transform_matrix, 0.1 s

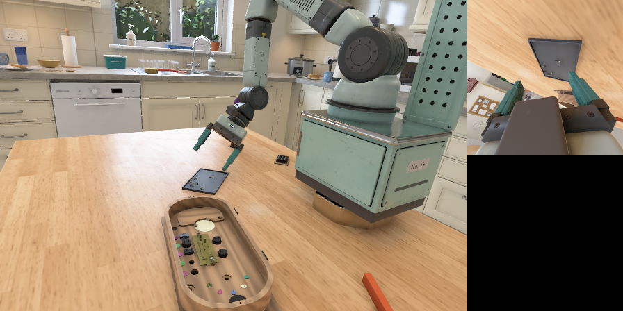R 264 -301 69, 65 10 -75, -61 65 -44, 94. Camera 606 414 370, -47 -81 -35, -87 48 7
matrix: -0.449 -0.612 0.651 0.264 -0.749 0.655 0.099 -0.301 -0.487 -0.444 -0.753 0.069; gripper: 0.094

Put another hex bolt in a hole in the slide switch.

matrix: -0.286 -0.803 0.523 0.271 -0.915 0.391 0.099 -0.305 -0.284 -0.450 -0.847 0.068
